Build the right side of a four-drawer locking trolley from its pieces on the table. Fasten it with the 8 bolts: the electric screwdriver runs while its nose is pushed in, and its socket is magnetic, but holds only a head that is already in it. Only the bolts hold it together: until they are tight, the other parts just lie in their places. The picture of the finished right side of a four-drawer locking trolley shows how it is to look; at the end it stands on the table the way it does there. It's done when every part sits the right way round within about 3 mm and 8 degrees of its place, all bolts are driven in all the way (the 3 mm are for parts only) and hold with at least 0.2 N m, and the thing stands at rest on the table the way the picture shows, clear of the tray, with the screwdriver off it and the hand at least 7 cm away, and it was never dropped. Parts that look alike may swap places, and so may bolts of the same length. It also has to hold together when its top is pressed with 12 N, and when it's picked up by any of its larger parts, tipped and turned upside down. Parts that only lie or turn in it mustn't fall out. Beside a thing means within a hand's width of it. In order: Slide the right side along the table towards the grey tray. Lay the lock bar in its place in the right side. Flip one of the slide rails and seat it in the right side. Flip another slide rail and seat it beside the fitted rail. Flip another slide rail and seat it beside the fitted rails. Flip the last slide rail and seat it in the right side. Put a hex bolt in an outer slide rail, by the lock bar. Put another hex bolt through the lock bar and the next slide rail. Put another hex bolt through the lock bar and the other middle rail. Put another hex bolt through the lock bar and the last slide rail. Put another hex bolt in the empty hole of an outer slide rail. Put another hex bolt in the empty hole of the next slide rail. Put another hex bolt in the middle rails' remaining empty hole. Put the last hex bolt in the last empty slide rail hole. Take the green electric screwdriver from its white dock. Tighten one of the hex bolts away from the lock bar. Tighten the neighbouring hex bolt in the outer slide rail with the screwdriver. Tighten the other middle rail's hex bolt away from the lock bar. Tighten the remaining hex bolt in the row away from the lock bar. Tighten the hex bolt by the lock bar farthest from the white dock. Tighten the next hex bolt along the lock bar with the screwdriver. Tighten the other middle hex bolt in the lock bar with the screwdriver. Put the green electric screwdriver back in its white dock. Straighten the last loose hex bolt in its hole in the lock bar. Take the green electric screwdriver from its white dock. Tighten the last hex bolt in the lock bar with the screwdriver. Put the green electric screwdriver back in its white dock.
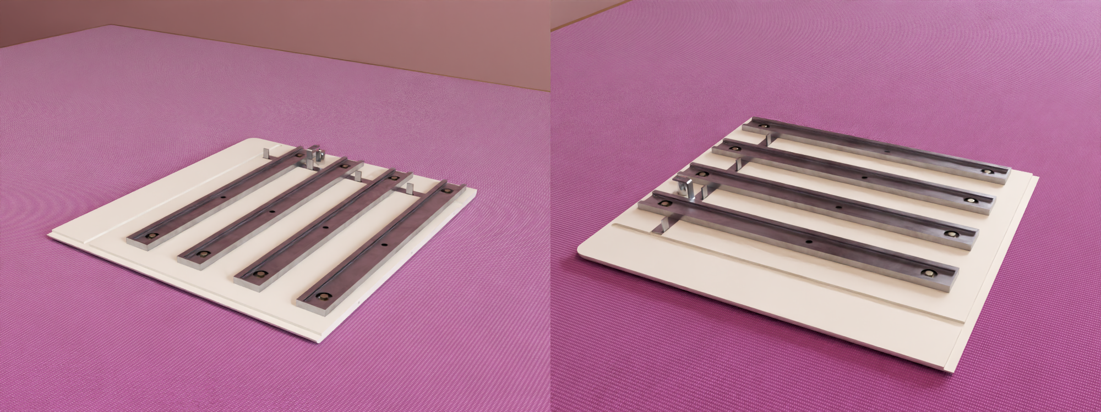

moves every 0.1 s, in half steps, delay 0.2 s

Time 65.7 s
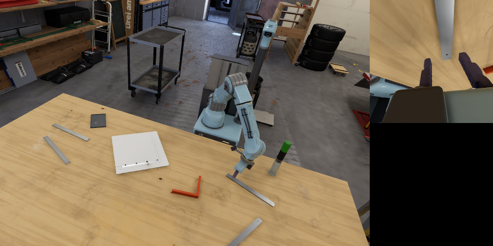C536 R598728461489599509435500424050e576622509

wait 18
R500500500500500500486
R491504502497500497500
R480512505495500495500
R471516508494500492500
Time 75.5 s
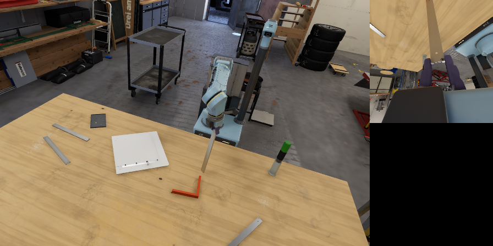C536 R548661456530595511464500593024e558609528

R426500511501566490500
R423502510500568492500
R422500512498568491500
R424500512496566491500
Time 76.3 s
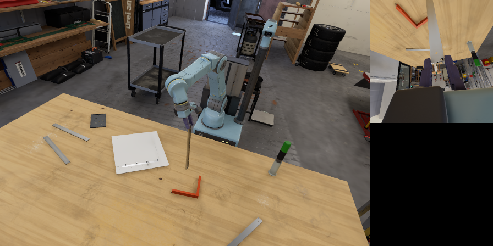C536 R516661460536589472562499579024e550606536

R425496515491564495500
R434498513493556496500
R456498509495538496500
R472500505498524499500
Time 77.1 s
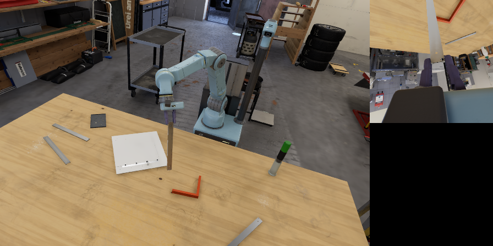C536 R496661463517585450595500532024e550604540

R502502501
R501518502
R498532508
R488530536
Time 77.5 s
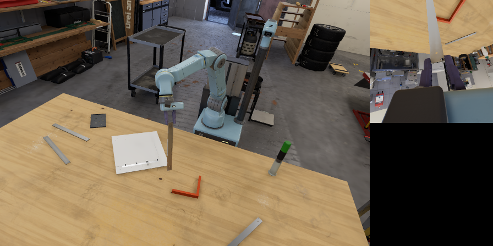C536 R496662463517585450595500532024e550604540

R477518566
R473508582
R474508586
R476512585
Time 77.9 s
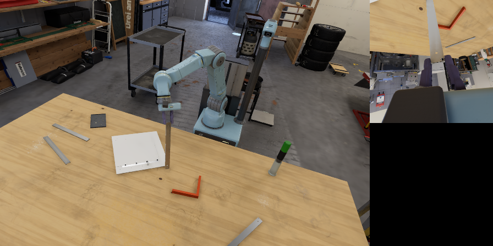C536 R493667473517585450595500532024e549603543

R475514584
R469518581
R466522584
R469530581
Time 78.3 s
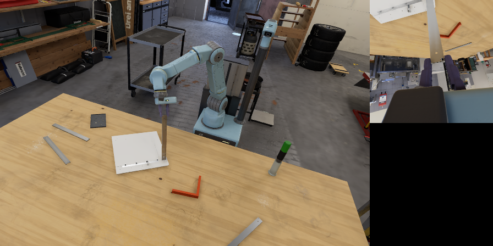C536 R486670494517585449595500532024e547600553

R472534577
R473540575504500501500
R472546577508500502500
R475550574515500504500
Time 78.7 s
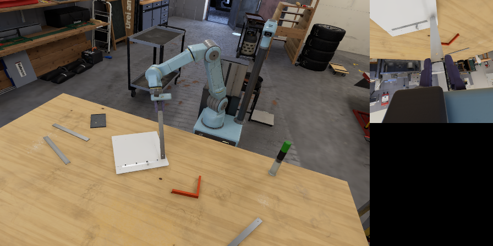C536 R481676509517585450595500532024e544600556

R478554571521502508500
R481562569525502509500
R480568565526500509500
R480572559527500507500
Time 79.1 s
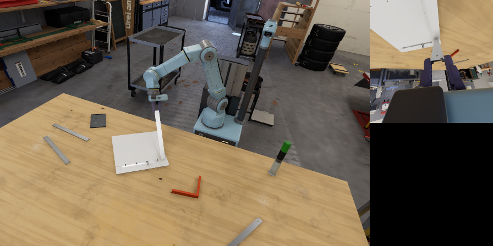C536 R475690527513592462595500532024e539602557

R481578555527500507500
R482584549528500510500e468526474
R485582539526500509500
R489582532526500509500
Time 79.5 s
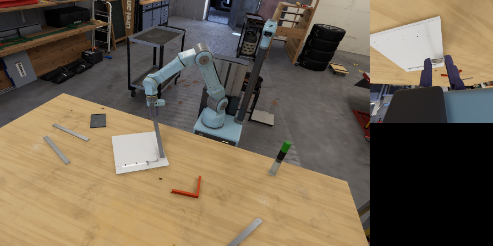C536 R471707539507598481595500532025e532607552

R490586528526500509500
R495578519519500507500
R496568513510500503500
R497552510
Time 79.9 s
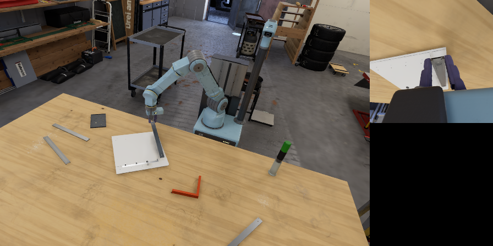C536 R469723545501600497595500532024e526613545

R498540506502500501500
R499528502
R500520500
R500510500
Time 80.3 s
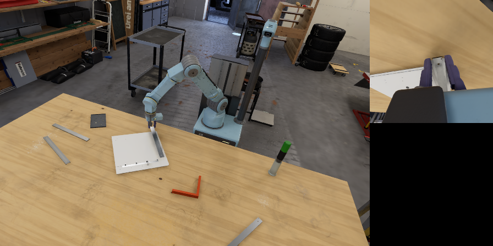C536 R468735547500600499595500532024e519620541

hold
hold
hold
hold
hold
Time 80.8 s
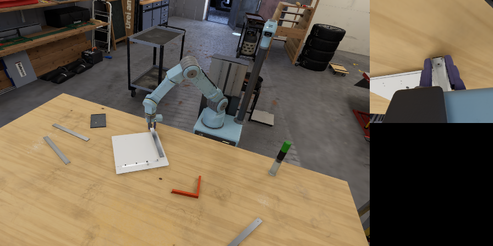C536 R468736547501600500595500532024e518621541

R500502500500500500515
R500502500500500500509
R500502500
hold
hold
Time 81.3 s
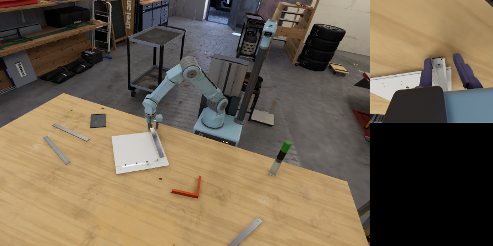C536 R468736547501600500595499532034e518621541

R498496499
R498492499
R498480499
R498464499500500500506
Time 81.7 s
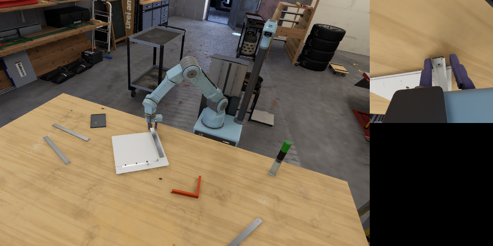C536 R468735547501600500595500532033e519621541

R498456499
R498460501500500500497
R498474501
R500490500
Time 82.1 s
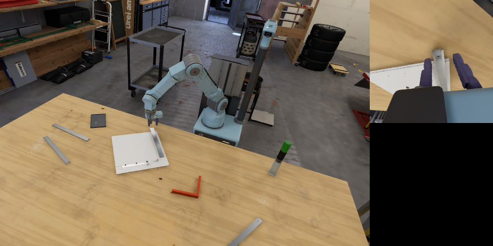C536 R468727547501600500595500532035e523616542

hold
hold
hold
hold
hold
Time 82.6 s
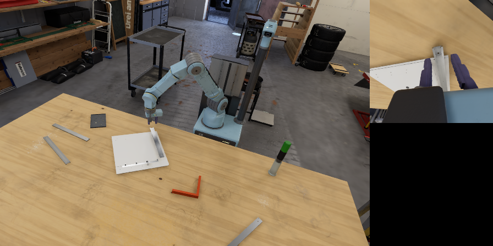C536 R467726547501600500595500532036e524616542

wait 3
R500500500500500500514
R503498490
R506498472498500499500
R510498449496500499500
R516500428494500498500
R521502410494500498500
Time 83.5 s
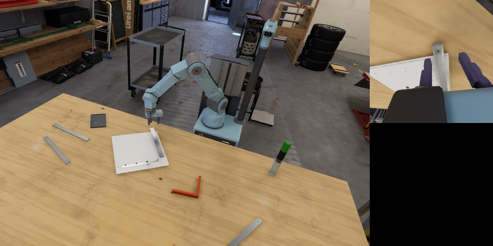C536 R468726543501600499595500532050e525616540

R522502405492500498500
R524500399492500498500
R522498400492500498500
R522498400492500498500
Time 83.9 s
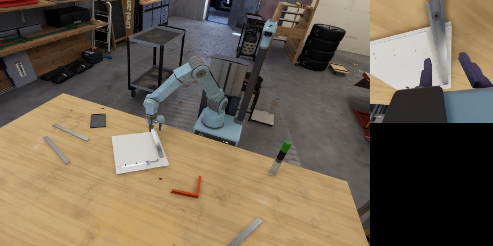C536 R473726523502600494595500532050e530618533

R520498406492500498500
R517502424492498498500
R513504446
R507502469
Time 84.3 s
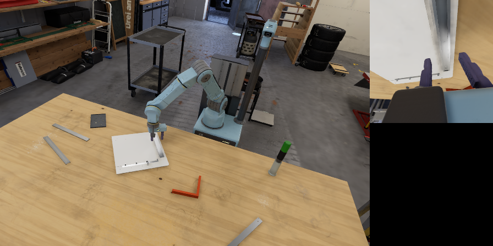C536 R478725502504599488595500532050e534620526

R501500488498500499500
hold
hold
hold
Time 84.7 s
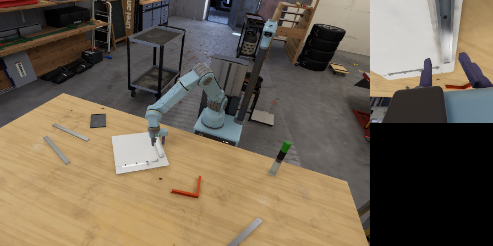C536 R479726496505599486595500532050e534621524

hold
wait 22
R503500497
R510502488
R515502483
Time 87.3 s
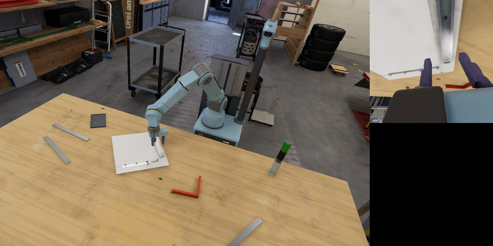C536 R479726496505599486595500532050e534621524

R517500482
R514498485
R508500492
hold
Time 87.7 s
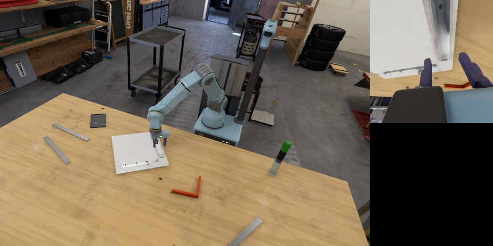C536 R482726493505599486595500532050e537621522

R500500500
hold
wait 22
R505504495502500501481
R514510485508500502500
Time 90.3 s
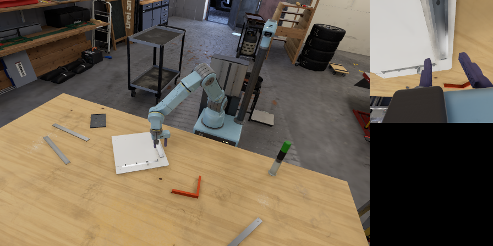C536 R483726492505599486595500532050e537621522

R525518478512500503500
R534522474513500506500
R534520476513500506500
R529518477512500503500
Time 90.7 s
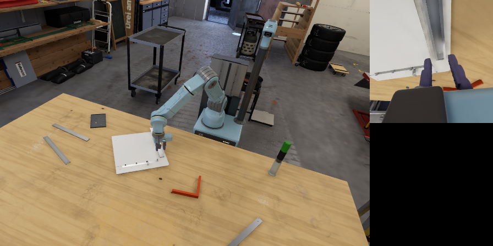C536 R488729488502600494595500532031e542624516

R519514483508500502500
hold
hold
R500500500
